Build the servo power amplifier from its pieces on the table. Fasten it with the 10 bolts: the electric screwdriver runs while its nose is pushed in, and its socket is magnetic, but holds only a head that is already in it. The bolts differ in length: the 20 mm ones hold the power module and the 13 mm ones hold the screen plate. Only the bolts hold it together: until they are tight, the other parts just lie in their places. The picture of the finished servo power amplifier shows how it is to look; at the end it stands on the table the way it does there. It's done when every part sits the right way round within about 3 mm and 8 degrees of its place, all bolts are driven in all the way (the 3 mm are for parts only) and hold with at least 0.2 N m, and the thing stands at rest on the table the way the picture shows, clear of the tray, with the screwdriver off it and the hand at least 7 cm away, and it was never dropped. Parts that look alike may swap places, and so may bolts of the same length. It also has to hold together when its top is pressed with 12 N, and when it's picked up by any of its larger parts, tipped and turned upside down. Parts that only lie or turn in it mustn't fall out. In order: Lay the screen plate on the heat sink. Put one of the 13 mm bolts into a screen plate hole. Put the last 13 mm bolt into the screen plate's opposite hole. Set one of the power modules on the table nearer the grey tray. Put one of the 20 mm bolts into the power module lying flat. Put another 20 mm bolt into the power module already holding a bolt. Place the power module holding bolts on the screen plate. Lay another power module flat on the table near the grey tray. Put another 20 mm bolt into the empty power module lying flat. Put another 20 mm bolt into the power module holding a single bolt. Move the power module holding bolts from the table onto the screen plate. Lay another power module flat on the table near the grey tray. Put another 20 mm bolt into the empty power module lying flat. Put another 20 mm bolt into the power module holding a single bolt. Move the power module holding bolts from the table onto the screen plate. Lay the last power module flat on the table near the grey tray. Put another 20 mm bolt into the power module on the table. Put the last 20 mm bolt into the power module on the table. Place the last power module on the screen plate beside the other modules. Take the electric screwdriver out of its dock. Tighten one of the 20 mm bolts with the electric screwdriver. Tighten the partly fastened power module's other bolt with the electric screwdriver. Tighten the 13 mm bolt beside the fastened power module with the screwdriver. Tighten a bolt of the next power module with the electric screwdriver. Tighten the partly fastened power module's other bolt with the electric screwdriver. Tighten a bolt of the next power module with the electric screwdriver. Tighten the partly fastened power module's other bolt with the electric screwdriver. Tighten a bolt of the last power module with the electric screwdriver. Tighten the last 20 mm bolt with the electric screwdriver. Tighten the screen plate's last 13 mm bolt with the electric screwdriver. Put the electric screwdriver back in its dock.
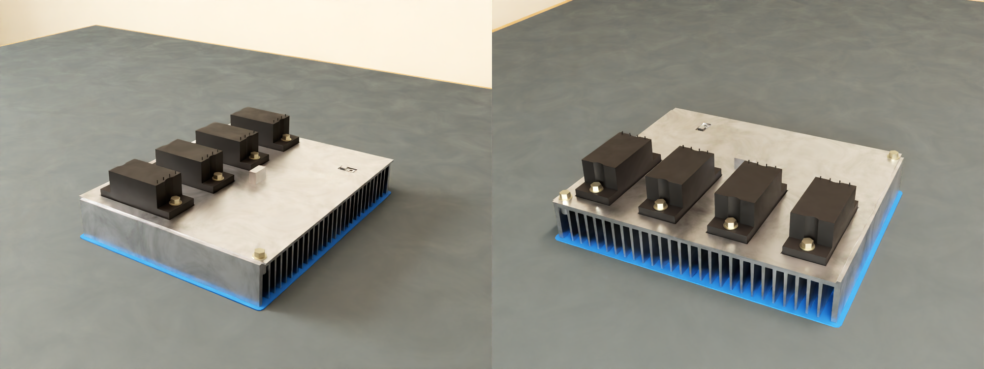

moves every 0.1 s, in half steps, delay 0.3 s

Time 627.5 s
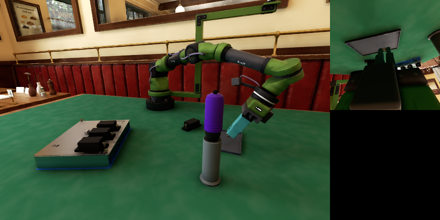C519 R548563370449585514459490409011e528497421

R485488541455542504500
R485488541454542502500
R485488539454542500500
R485488539454540500500
R485488539454540498500
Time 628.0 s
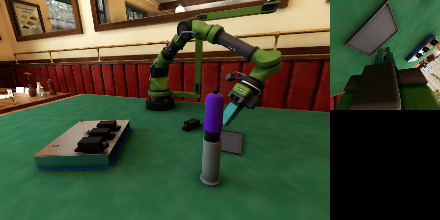C519 R545558380446584498433456440011e521477427

R485488541452540496500e480466524
R483492541452540494500
R483494539453538490500
R483494539453538488500e484476523
R483494541451538488500
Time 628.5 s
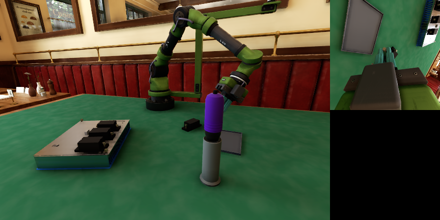C519 R541554391444581481419442491011e518465436

R483496539451536486500e492482523
R483498539453536484500e489486513
R481500537453534482500
R481502535455532482500
R485502531461528483500e500496506
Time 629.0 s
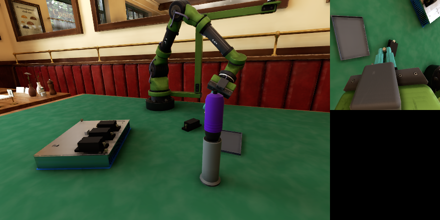C519 R536553402444575465419460543011e514458443

R488504525469522487500e497502492
R491504515479514492500
R497504508488508495500
R500502504
hold
